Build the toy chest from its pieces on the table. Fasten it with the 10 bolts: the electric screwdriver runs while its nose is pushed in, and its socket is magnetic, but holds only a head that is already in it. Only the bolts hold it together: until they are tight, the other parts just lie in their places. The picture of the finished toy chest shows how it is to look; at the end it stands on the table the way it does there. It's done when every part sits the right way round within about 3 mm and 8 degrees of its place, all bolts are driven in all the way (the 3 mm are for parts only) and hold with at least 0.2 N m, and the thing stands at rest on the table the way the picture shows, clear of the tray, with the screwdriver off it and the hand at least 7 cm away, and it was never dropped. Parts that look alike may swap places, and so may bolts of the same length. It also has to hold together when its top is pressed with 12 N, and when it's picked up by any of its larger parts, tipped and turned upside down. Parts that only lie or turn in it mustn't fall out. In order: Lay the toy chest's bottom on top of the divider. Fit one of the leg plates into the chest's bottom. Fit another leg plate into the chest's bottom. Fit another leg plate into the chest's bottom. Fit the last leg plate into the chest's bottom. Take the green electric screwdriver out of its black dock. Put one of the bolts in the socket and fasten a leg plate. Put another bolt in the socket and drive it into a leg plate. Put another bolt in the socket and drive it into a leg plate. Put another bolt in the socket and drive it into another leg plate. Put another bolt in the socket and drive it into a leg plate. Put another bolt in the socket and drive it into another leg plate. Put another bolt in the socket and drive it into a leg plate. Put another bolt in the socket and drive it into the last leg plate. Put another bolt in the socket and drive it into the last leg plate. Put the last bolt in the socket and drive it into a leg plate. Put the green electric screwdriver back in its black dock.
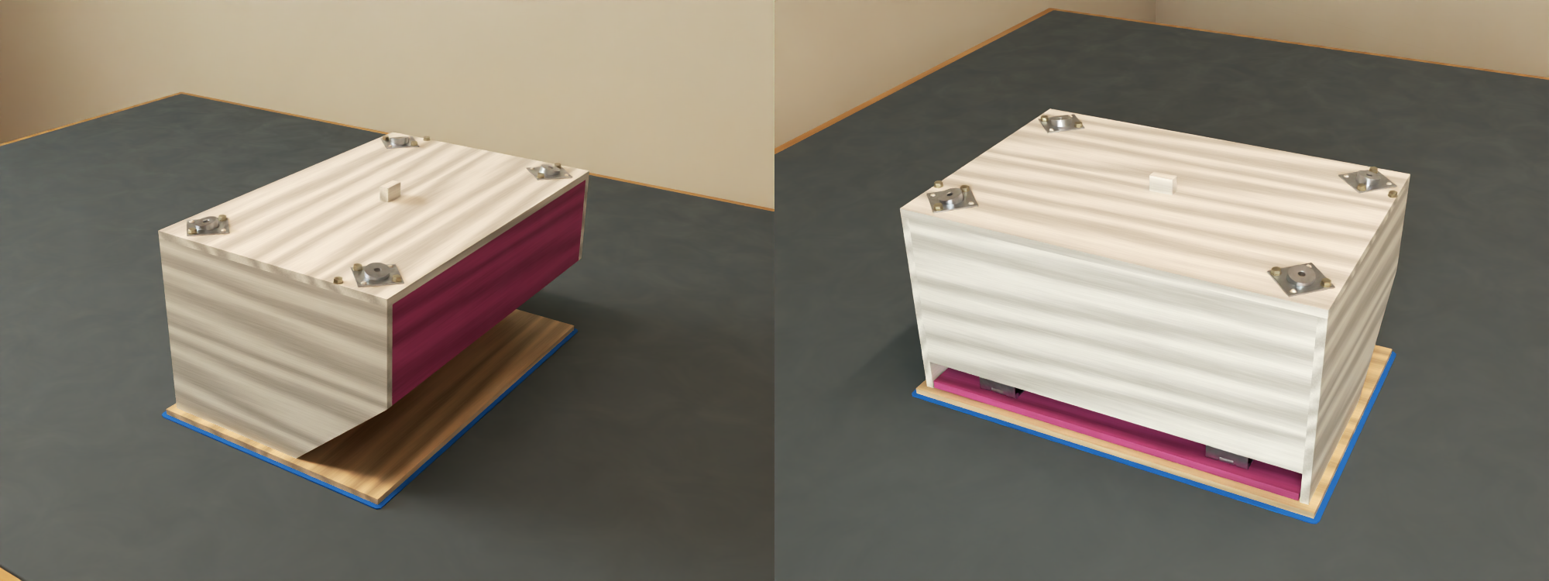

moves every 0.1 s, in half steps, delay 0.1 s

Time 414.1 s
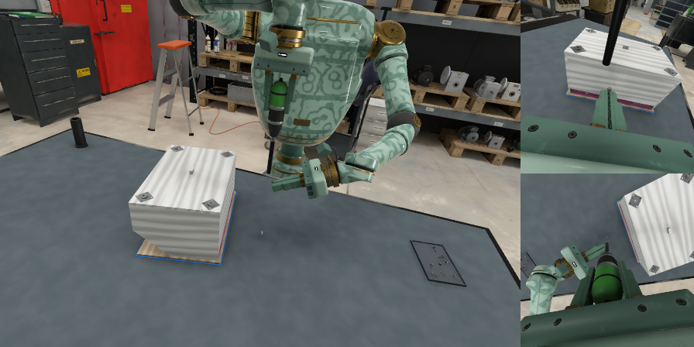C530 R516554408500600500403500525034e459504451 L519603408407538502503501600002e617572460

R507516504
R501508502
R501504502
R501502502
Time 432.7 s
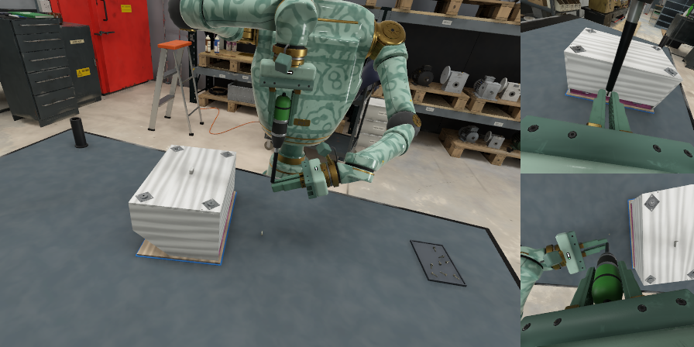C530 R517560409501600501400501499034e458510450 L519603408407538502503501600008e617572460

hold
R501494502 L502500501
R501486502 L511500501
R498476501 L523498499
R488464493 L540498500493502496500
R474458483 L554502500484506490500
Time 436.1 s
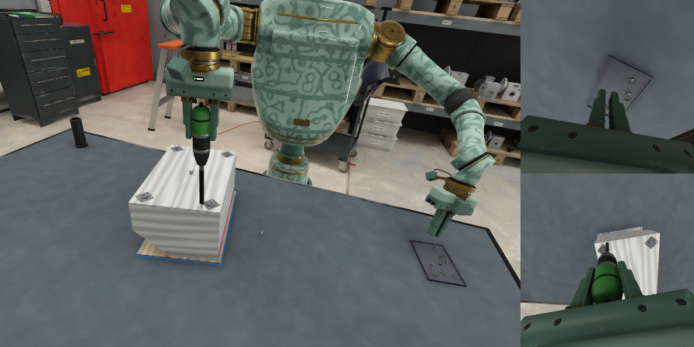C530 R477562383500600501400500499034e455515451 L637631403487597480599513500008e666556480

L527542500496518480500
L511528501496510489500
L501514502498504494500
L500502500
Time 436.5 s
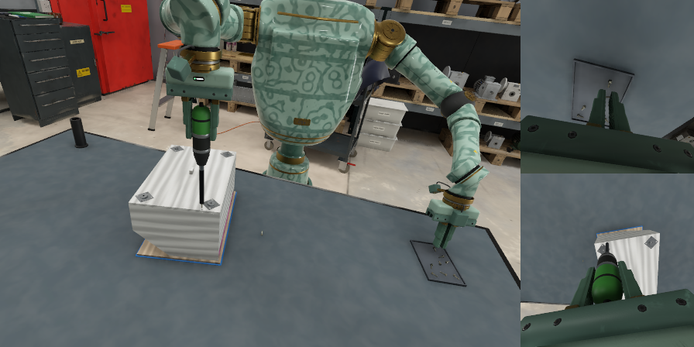C530 R477562383500600501400500499034e456514451 L642639403496598479599501488008e664557479

hold
hold
hold
hold
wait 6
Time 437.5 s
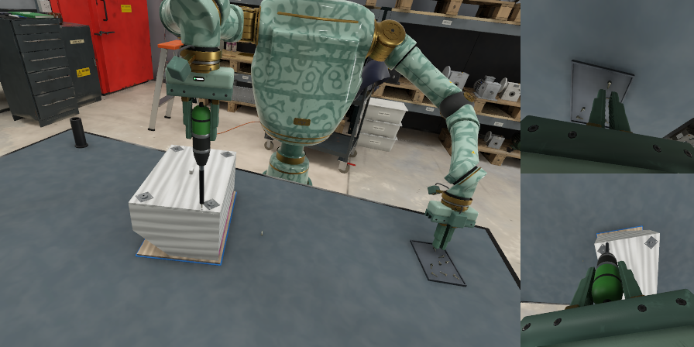C530 R477562383500600501400500499034e456514451 L642639403497598479599501488008e664557479

hold
hold
hold
hold
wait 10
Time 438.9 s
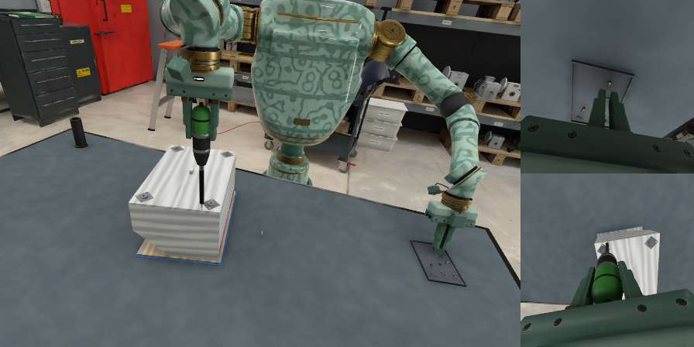C530 R477562383500600501400500499034e456514451 L642639403497598479599501488008e664557479

hold
hold
hold
hold
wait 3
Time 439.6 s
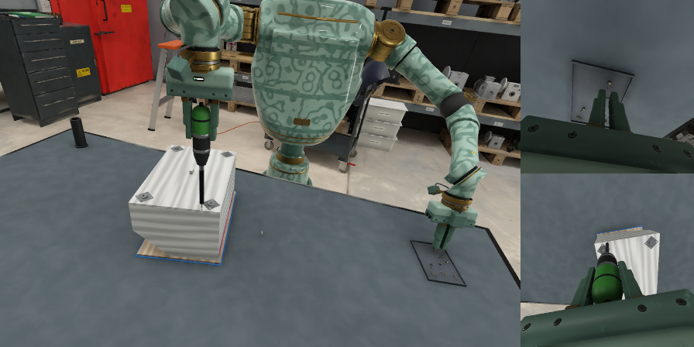C530 R477562383500600501400500499034e456514451 L642639403497598479599501488008e664557479

hold
hold
hold
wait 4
R501498502 L501504502
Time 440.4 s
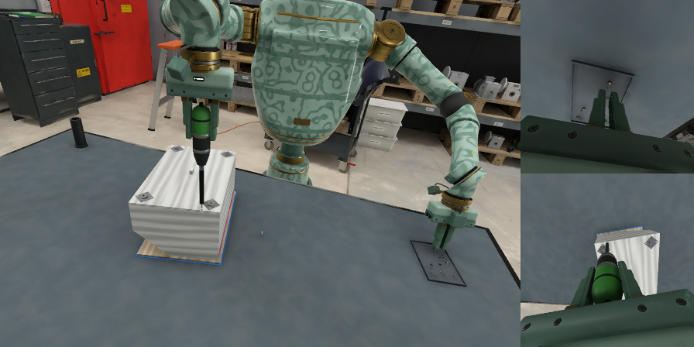C530 R477562383500600501400500499034e456514451 L642639403497598478599501488008e664557479

R501500502 L501512502
R501502502 L499514502
R501502502 L499514502
R501502502 L501512502
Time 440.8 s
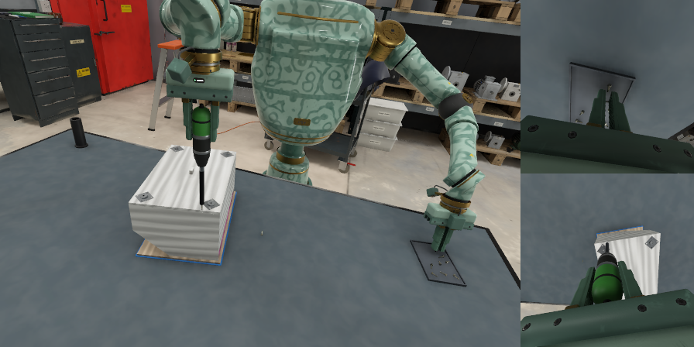C530 R477563383500600501400500499034e455515451 L642642403497598479599501488008e662559479

L501510502
hold
R501500502
L501500502
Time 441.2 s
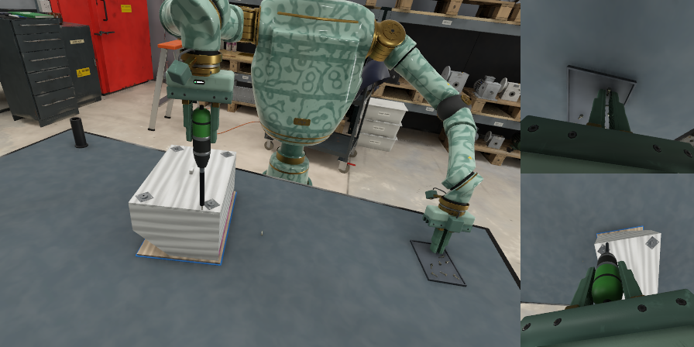C530 R477563383500600501400500499034e455515451 L642644403497598479599501488008e662559478

hold
R499498502
hold
hold
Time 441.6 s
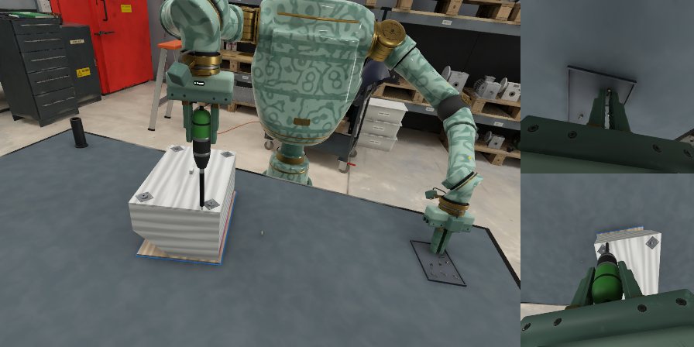C530 R477564383500600501400500499034e455515451 L642644404497598478599501488008e662559478

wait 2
R501498502 L500500500500500500492
R500504500
R500508500
R502508501
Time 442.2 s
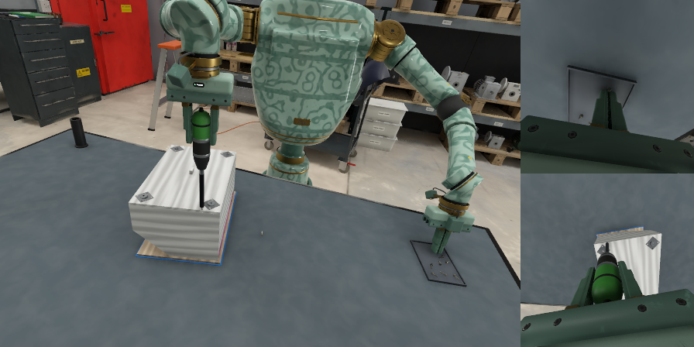C530 R477565383500600501400500499034e455516451 L642644404497598479599501488002e662559478

R502508501
R501510502
R500510500
hold
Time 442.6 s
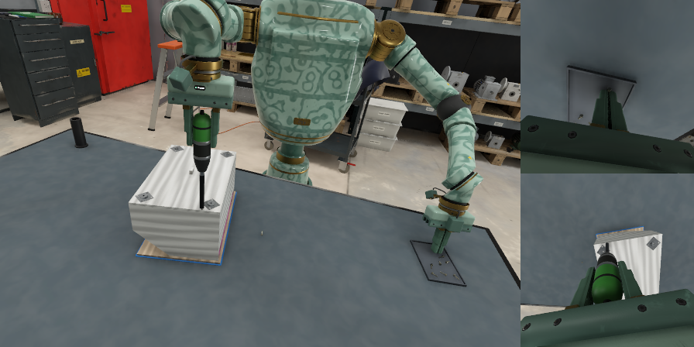C530 R477566383500600501400500499034e455517451 L642644404497598478599501488002e662559478

R500508500
hold
hold
hold
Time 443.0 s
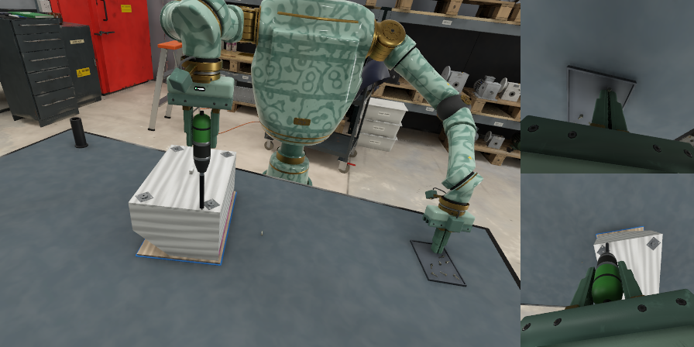C530 R477566383500600501400500499034e455517451 L642644404497598478599501488002e662559478

hold
hold
hold
hold
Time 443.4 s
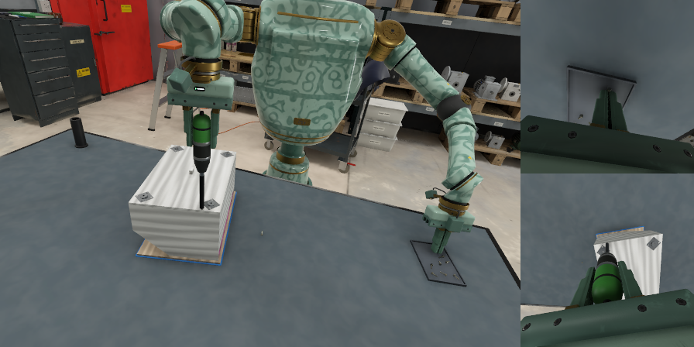C530 R477566383500600501400500499034e455517451 L642644404497598478599501488002e662559478

hold
hold
hold
L500496500
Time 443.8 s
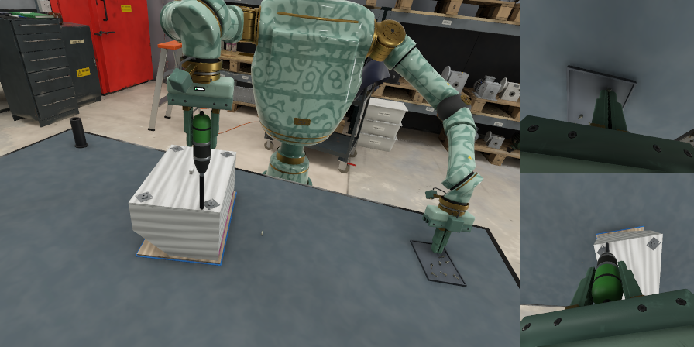C530 R477566383500600501400500499034e455517451 L642644404497598478599501488002e662559478

L500488500
L498474501501498502500
L492460500500492508500
L484450501503486516500
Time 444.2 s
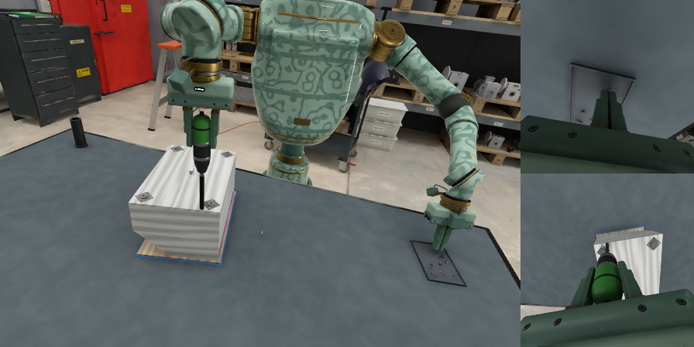C530 R477566383500600501400500499034e455517451 L641639404495597478600503491002e664557479

L469442501505480522500
L454438501508474525500
L440442502508472527500
L430450503509474529500
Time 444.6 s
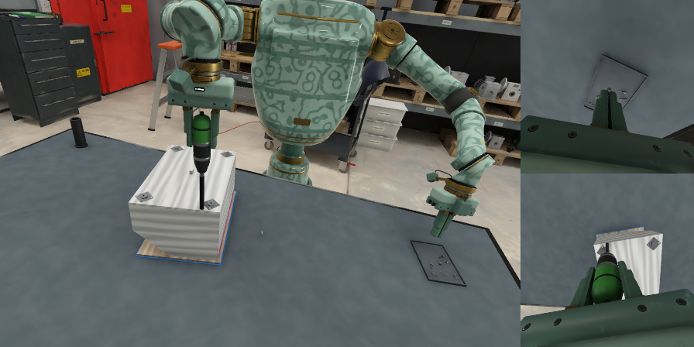C530 R477566383500600501400500499034e455517451 L631625404480596480597522511002e667553480

R501506502 L423456503511474528500
L419460502513474528500
R500506500 L416466500513474528500
L417470502515474527500
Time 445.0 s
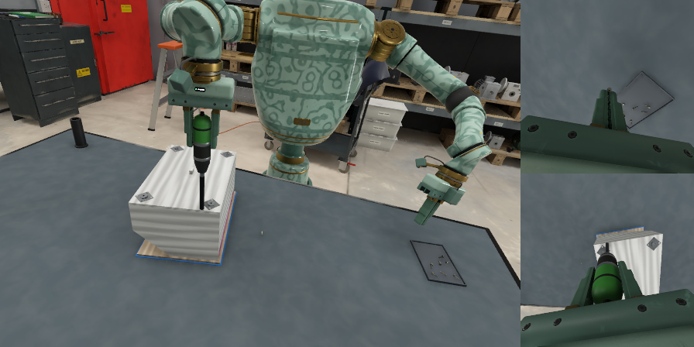C530 R477566383500600500400500499034e455517451 L616618404467593483588537530002e665553477

R500506500 L415472503515476527500
L415474503516476526500
L415478503516476526500
R501506502 L415480503518476526500
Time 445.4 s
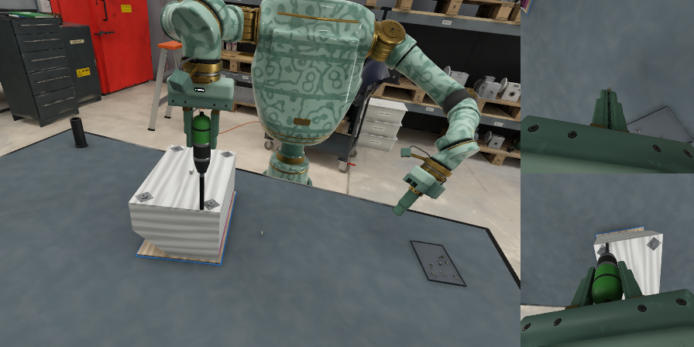C530 R477566383500600501400500499034e455517451 L596612405450586486570549552002e661555474

L415482503518478526500
L414482505520478525500
R500506500 L413484504522478525500
L415484503522480525500
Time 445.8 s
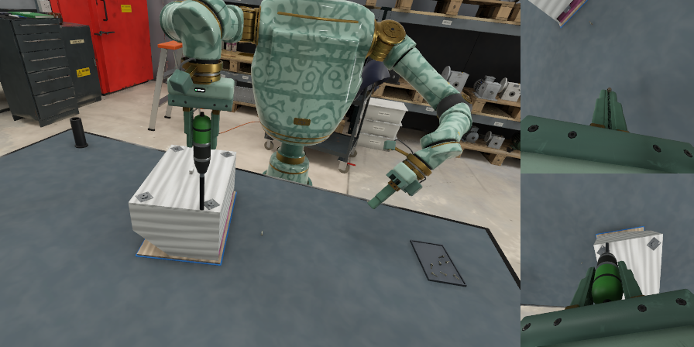C530 R477567383500600500400500499034e455517451 L580609405439579490553550568002e655558470

R500508500 L415486503522480525500
L415486503524480524500
L415488503525482522500
L415488503525482522500
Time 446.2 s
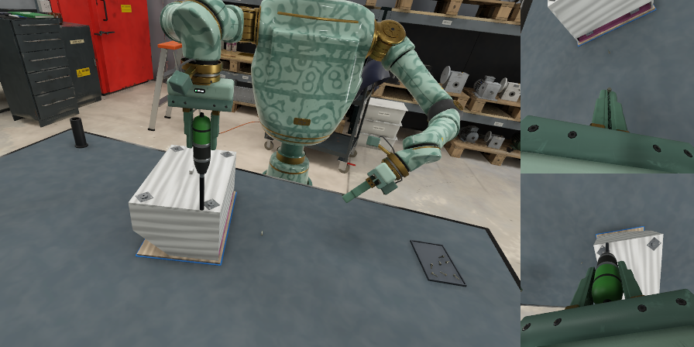C530 R477567383500600501400500499034e455517451 L562606406427569494534544583002e647563466

L415490503526484523500
L415490503528484523500
L415490503528484523500
L416490505527486521500
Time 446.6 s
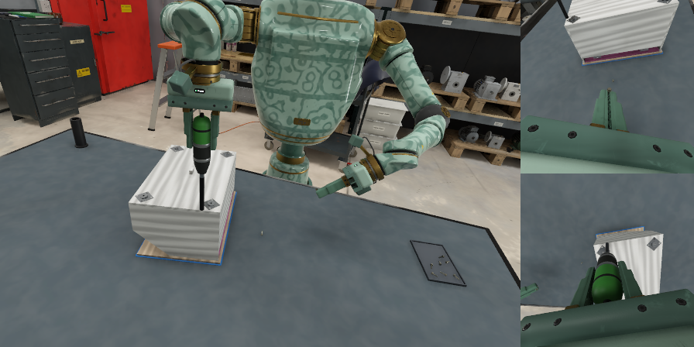C530 R477567383499600501400499498035e455517451 L542604407416555498516528595002e636567463

R501508502 L416492505529488520500
L417492502529488520500
L421492501529488520500
L434494502526490517500
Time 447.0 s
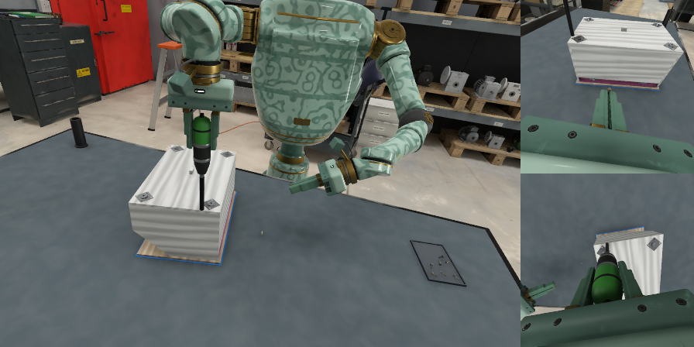C530 R477567383500600500400500499035e455517451 L526603407410544501506510599002e623571461

L457496503519494513500
L475498501511496507500
L488498502505498503500
L494498500
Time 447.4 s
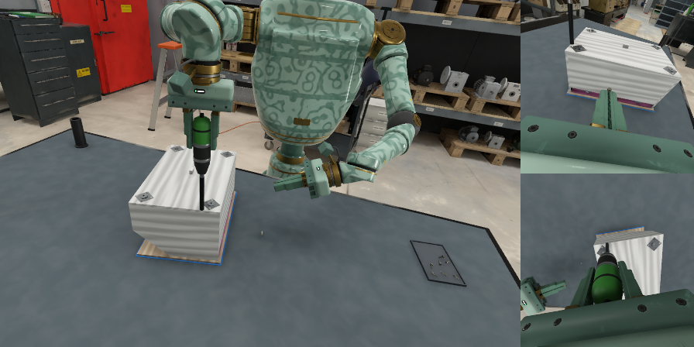C530 R477567383500600500400500499035e455517451 L519603408407538502503501600002e617572461

hold
L498500501
L498500501
hold
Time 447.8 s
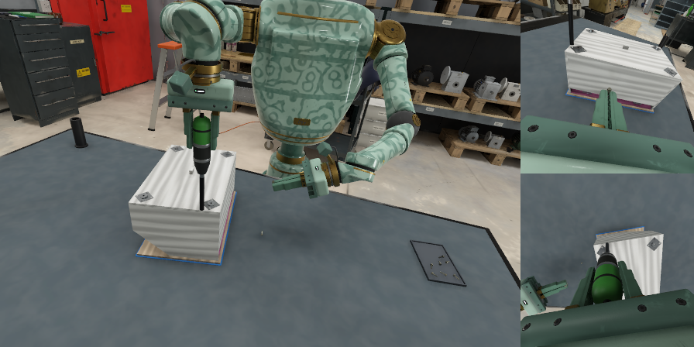C530 R477567383500600500400500499035e455517451 L519603408407538502503501600002e617572461

hold
R500504500
R501498502
R501490502 L498498501
R501482502
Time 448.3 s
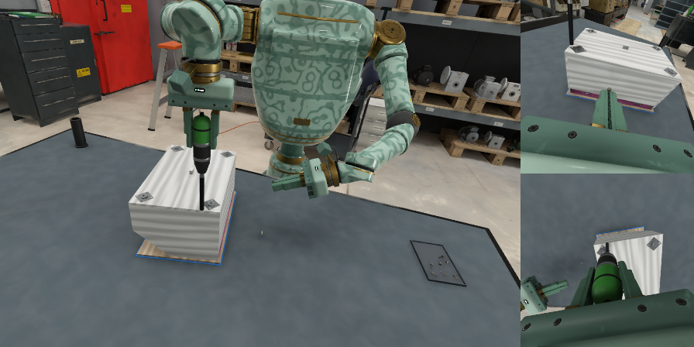C530 R477566383500600501400500499035e455517451 L519603407407538502503501600002e616572461

R501470502
R501454502
R501452502
R501460502
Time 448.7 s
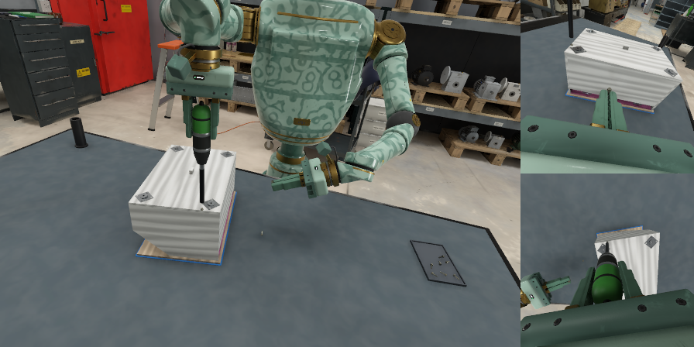C530 R477559383500600501400500499035e456513451 L519603408407538502503501600002e616572461

R501476502
R501488502
R501494502
hold
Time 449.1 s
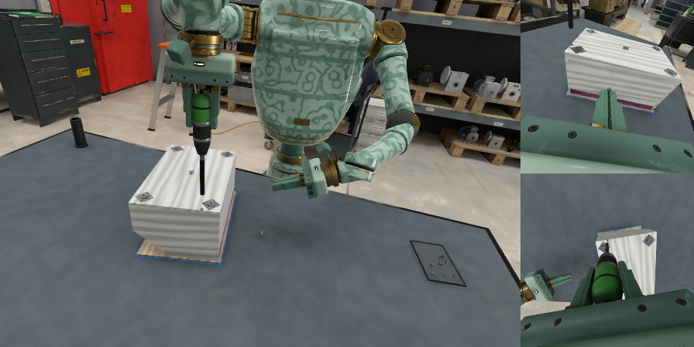C530 R477556383500600501400500499035e456511451 L519603407407538502503501600002e616572461

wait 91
R503494503500502500500
R511492509
R527488519500506500500
R545484530500510500500
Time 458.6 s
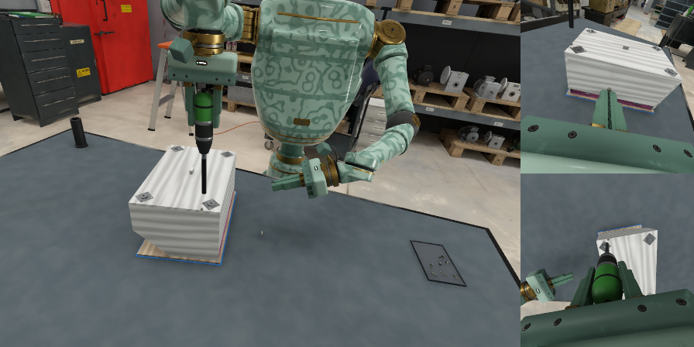C530 R481555386500600501400500503035e455511451 L519603407407538502503501600002e616572461

R565480543500514500500
R581478553499518498500
R589480558501520498500
R592484560501520498500
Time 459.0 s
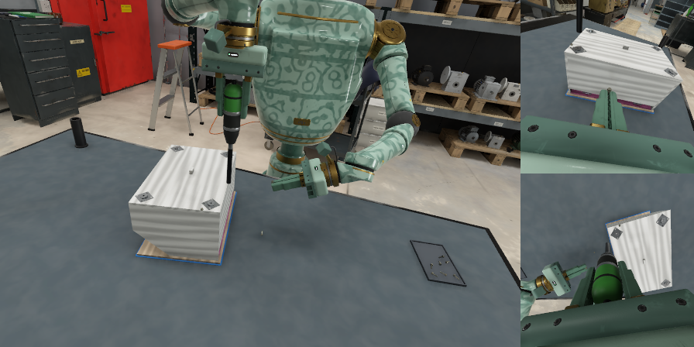C530 R498551396500600500401500516035e454506453 L519603407407538502503501600002e616572461

R591492558502520499500e517484495
R586500555500520500500 Le501496498
R573510547500518500500
R550518533499514498500
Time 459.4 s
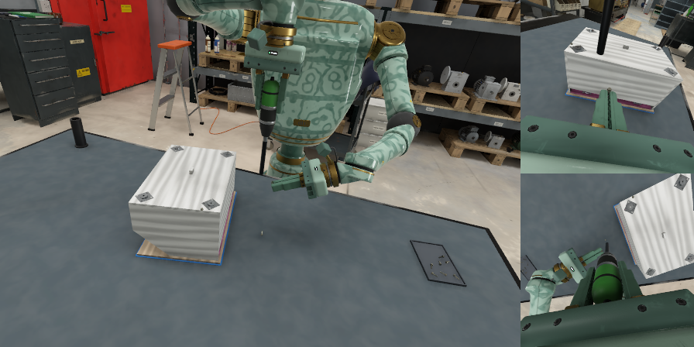C530 R515553407500600500404500529035e458502452 L519602407407538502503501600002e617571460

R527528521501508498500
R511520507 L500500500
R502512501
R501506502
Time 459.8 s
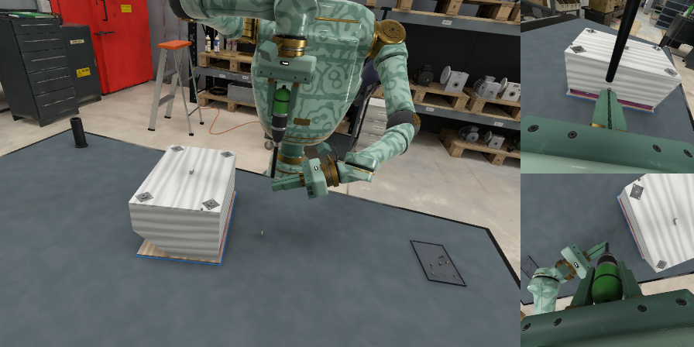C530 R517557408501600500405501531035e458505451 L519603407407538502503500600002e617571460

R501502502
hold
R500498500
R501498502
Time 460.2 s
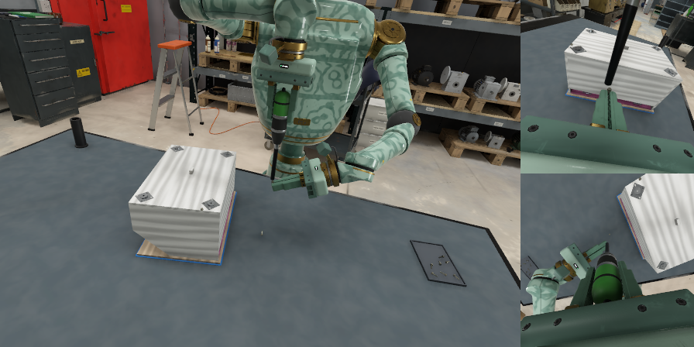C530 R517558408501600500405501531035e458505451 L519603407407538502503501600002e617571460

hold
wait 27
R501498502
R502498506
R502500508
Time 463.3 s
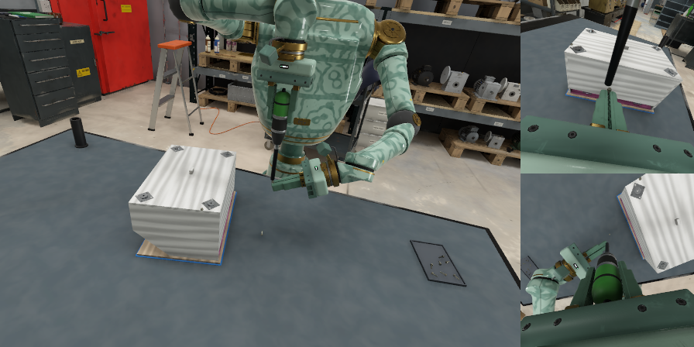C530 R517558408501600500405501531035e458506451 L519603407407538502503501600002e617571460

R502502506 L501498502
R501504504
R501504502
R501504502500498500500
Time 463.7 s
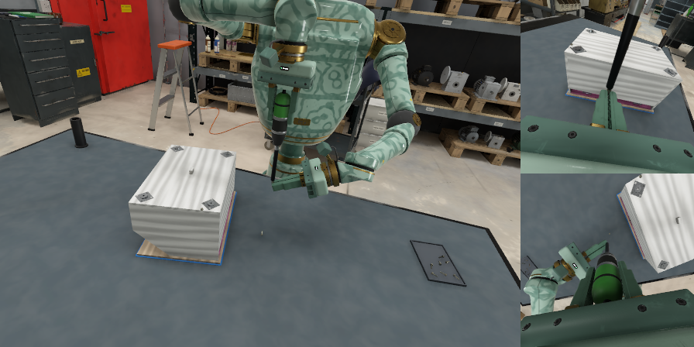C530 R517559409501600500405501531035e458506451 L519603408407538502503501600002e617571461

R501502502500494500500
R501500502500490500500
R501500502500490500500
R501500502500490500500
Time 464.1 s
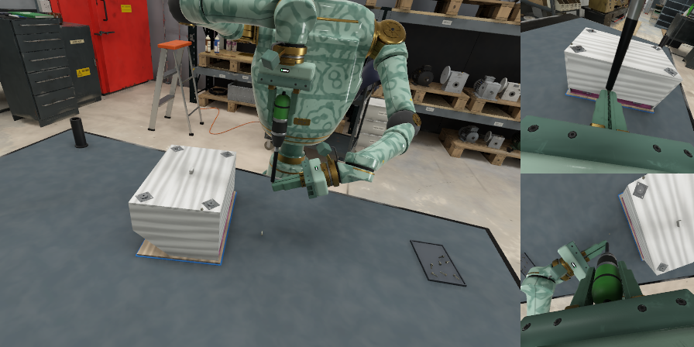C530 R517560409501600500403501525035e458507451 L519603408408538502503501600002e617571461

R501500502500490500500
R501502502500490500500
R501502502500488500500
hold
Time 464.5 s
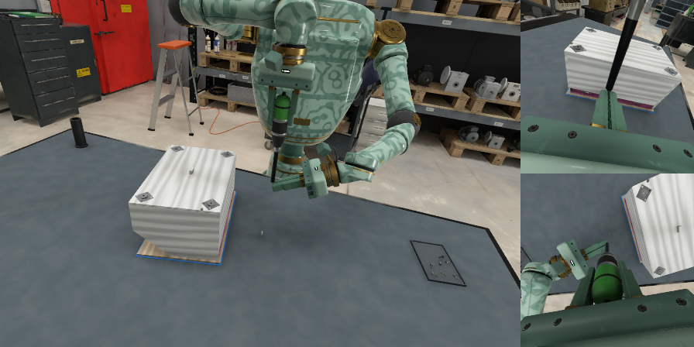C530 R517560409501600500401501517035e458508450 L519603408408538502503501600002e617571460

R501500502500496500500
hold
hold
hold
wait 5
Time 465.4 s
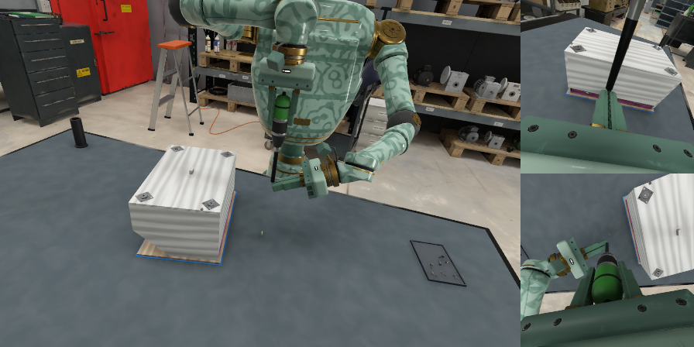C530 R517560409501600500401501516035e458508450 L519603408408538502503501600002e617571460

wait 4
L500496500501500502500
hold
L501496502
hold
hold
hold
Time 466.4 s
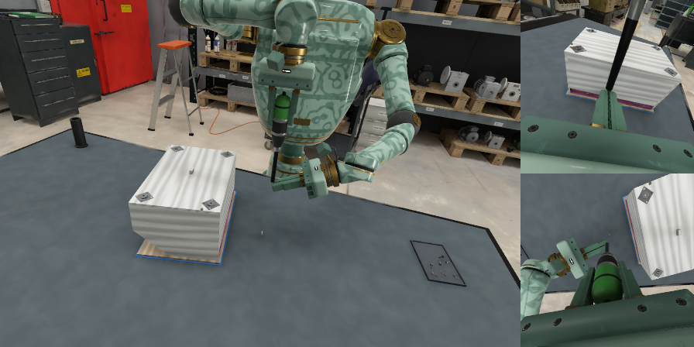C530 R517560409501600500401501516035e458508450 L519603408408538502503500600002e617571460

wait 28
R501498502
R501496502
R501494502
R501492502
R501490502
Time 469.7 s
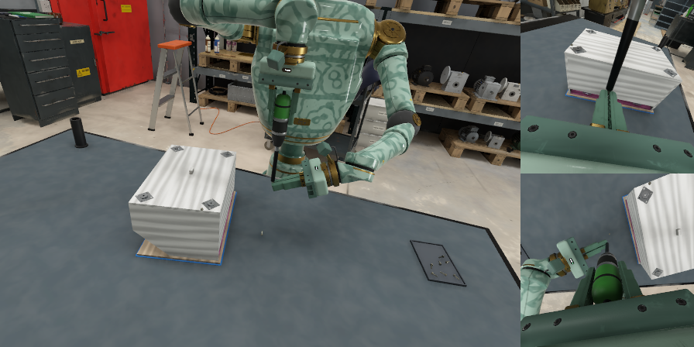C530 R517559409501600501401501516035e458507450 L519602407407537502503500600002e617571460

R501490502
R501492502
hold
hold
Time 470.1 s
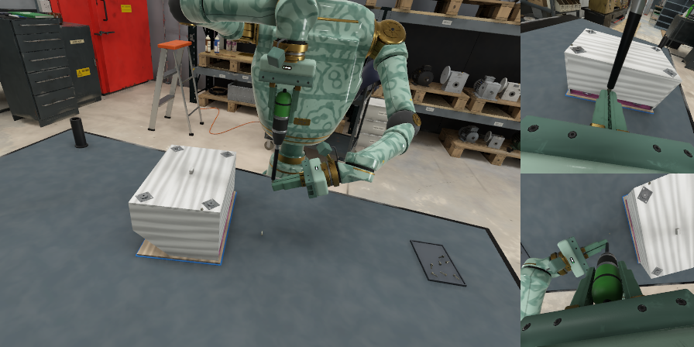C530 R517558409501600501401501516035e458507451 L519603408407537502503500600002e617571461

hold
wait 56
R501498502500496500500
R501498502500488500500e499512498
R501498502500482500500
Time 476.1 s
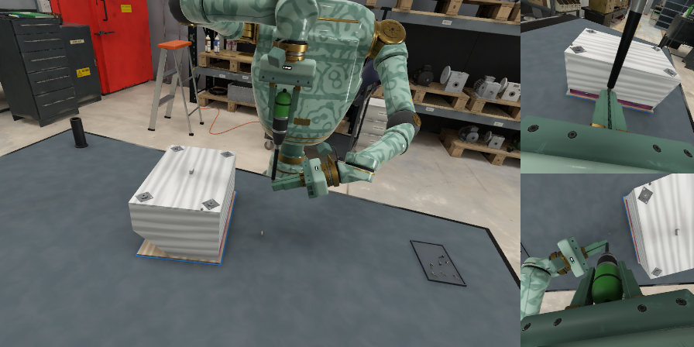C530 R518558409501600501401501512035e458508450 L519603408407538502503500600002e617572460

R500498500500482500500
R500498500500486500500
R501502502
R501504502498502501500
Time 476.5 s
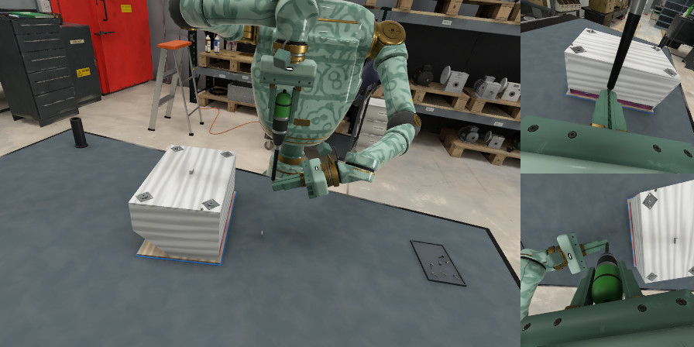C530 R517559409501600501400501503035e459509450 L519603408407538502503500600002e617572460

R501502502498506501500
R501500502500510500500
R501498502502510499500
R501500502500510500500
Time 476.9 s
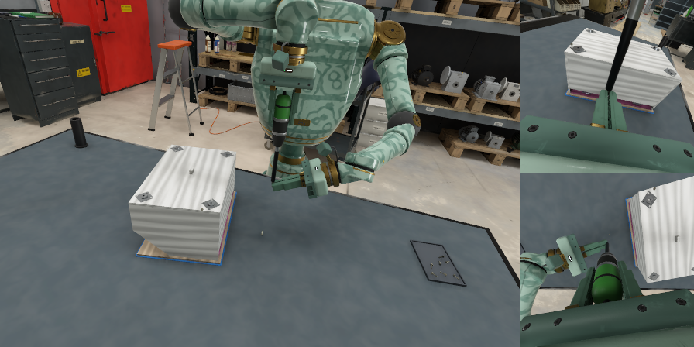C530 R518560409501600501400501509035e458509450 L519603408407538502503500600002e617572460

R501500502500510500500
R501498502500510500500
R501498502500512500500
hold
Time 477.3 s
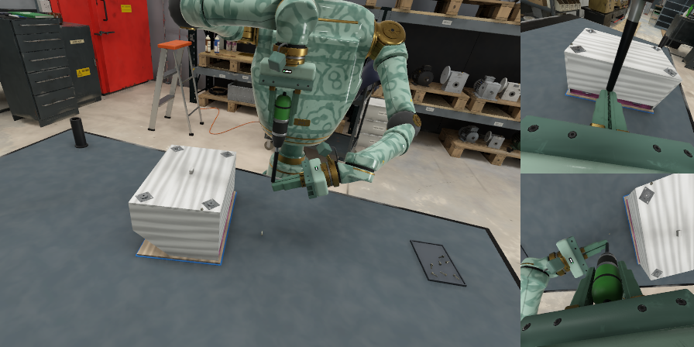C530 R518560409501600501401501517035e459509450 L519603408407538502503500600002e617572460

R501498502500504500500
hold
hold
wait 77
L500500500500500500514
